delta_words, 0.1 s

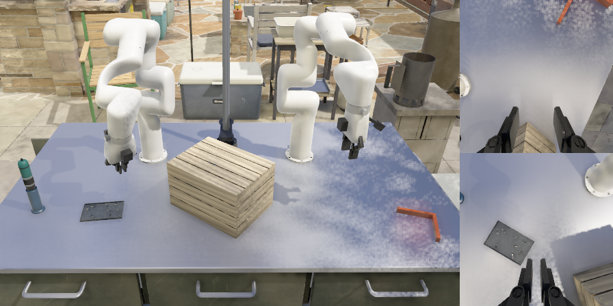R -383 795 1175, -17 95 26, 79 -2 61, 11. L 419 727 1183, 0 100 0, 18 0 -98, 50. Camera 976, 0 53 85, 100 0 0

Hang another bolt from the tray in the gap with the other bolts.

R left 39 down 36 near 2 cw 1 tipleft 2 L right 0
